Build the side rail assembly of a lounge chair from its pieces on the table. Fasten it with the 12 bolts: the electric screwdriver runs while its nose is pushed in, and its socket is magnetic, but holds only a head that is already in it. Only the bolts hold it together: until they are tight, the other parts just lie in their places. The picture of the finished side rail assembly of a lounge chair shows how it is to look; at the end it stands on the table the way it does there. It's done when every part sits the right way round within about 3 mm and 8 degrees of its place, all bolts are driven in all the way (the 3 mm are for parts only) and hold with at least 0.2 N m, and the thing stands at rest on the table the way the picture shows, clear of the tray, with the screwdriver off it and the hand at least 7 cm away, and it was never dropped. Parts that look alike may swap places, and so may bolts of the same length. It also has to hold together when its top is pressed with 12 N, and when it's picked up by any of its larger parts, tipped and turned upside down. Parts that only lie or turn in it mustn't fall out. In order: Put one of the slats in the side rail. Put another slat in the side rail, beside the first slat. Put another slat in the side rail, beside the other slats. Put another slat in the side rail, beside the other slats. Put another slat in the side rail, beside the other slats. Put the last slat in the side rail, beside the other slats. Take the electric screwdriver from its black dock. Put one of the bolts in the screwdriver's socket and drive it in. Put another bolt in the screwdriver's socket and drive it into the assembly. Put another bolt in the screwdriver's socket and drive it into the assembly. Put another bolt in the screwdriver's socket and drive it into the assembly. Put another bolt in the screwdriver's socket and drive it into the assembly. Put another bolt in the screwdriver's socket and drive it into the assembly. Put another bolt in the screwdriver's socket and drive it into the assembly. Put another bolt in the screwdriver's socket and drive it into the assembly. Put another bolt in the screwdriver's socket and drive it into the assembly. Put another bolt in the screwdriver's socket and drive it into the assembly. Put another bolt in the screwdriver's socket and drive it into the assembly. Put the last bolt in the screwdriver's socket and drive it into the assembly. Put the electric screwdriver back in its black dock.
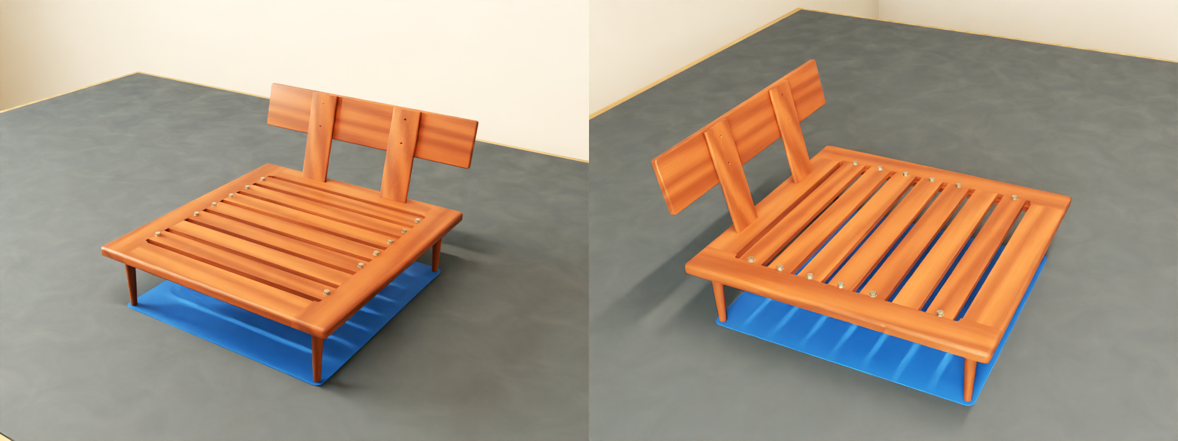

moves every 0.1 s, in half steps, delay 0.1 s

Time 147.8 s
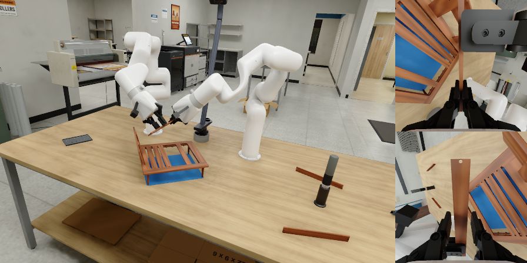C523 R461603496564571470436571530036e427525614 L472604515435571529436429529005e597527545

hold
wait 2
R500498500500500500484
hold
hold
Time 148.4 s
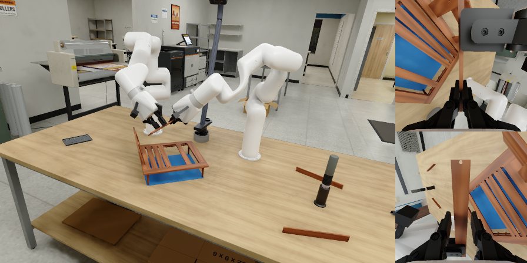C523 R461603496564571470436571530035e427525614 L472604515435571529436429529005e597527545

hold
hold
hold
R500500500500500500495
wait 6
L500500500500500500516
hold
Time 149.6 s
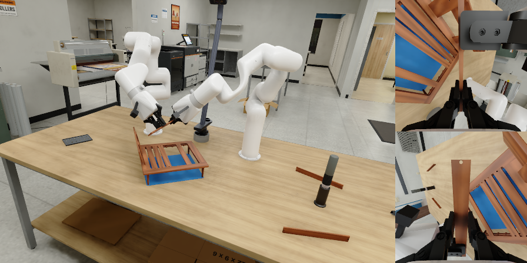C523 R461603496564571470436571530024e427525614 L472604515435571529436429529005e597527545

hold
hold
hold
hold
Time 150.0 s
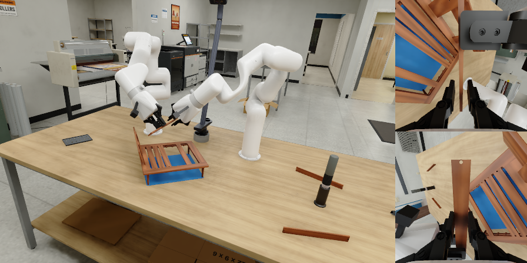C523 R461603496564570470436571530024e427525614 L472604515435571529436429529022e597527545

L502498500
L506494499
L509488495500500500508
R500502500500498502500 L515484490e522506499
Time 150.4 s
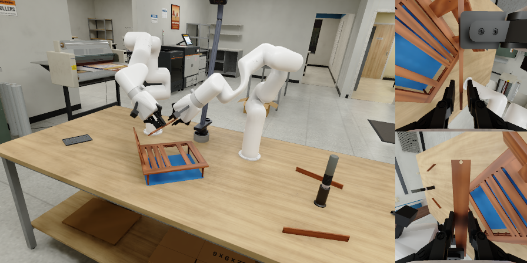C523 R461603496564570470436571530024e427525614 L473603514435571529436429529022e598527545

R502504502503496504500 L524480483500498498500
R506508503503492510500 L537482475499492496500
R511514507506488515500 L548486467497488494500
R516520512507482521500 L559498458497482492500
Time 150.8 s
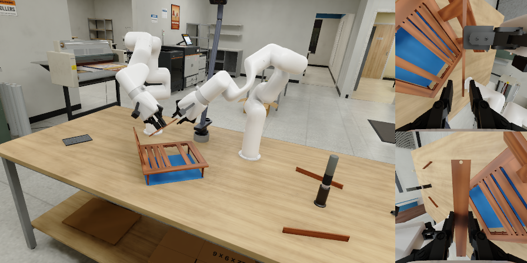C523 R461604496562574474431567528024e428525613 L480599510435572526434430527030e604529547

R516524514508478529500 L562506451497478490500
R520530517509472537500 L565520443496474488500
R525534519508468543500 L566528437498470486500
R527538521504466546500 L569532430498466486500
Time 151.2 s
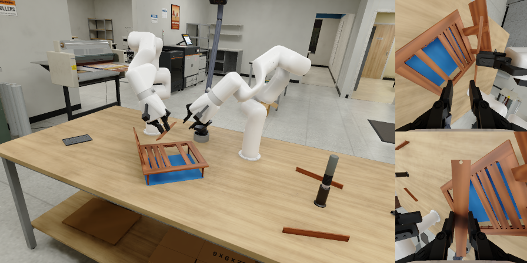C523 R466610500546588489413547517024e431526609 L494602499437577513425436516030e611531554

R527538521502466548500 L571530426498464486500
R525536519498466549500 L573530428500466484500
R522534517496466545500 L574532432500466484500e482494519
R522536513493468541500 L574532432500466484500
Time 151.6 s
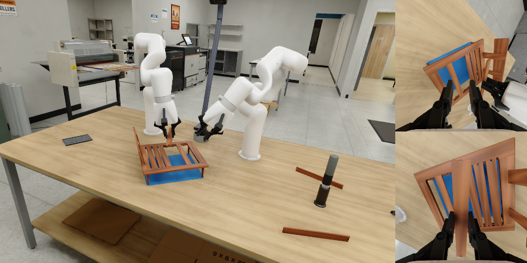C523 R471618504514599497401514492024e436527605 L509609483445583497417445495030e609531562

R517540510491472538500 L574532432502464484500
R513544508492478529500 L568532436502466486500
R509546505493482523500e527506492 L570536436504464485500
R504544503494488515500 L568536436504466485500
